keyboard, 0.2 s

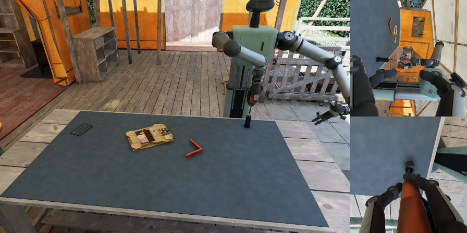R 566 770 1473, -1 100 0, -7 0 100, 28, tips 0 -20 144, 23 -2 144, 0 25 147, -23 0 144. L 933 718 1278, -100 0 10, 0 -100 0, 43, tips 0 31 129, 23 -100 131, 0 -30 130, -23 -102 129. Base. Camera 987, 0 52 86, 100 0 0

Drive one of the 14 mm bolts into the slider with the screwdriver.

R> r16 w1 x14 middle 0 -1 -1
